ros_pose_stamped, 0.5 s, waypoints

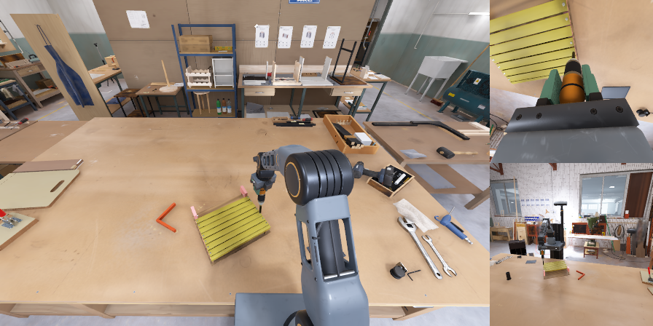R 568 100 1010, 15 7 -99, 48 -88 1, 35. Base. Camera 25 167 1620, 76 1 -65, 1 -100 0
pose: {position: {x: 0.5678, y: 0.0997, z: 1.0096}, orientation: {x: -0.966, y: -0.246, z: -0.081, w: 0.016}}
gripper: {position: 0.0347}
base: {forward: 0.0000, left: 0.0000, turn_left: 0.000}

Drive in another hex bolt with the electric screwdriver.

pose: {position: {x: 0.5678, y: 0.1004, z: 1.0057}, orientation: {x: -0.966, y: -0.244, z: -0.084, w: 0.021}}
gripper: {position: 0.0244}
base: {forward: 0.0007, left: 0.0000, turn_left: 0.000}
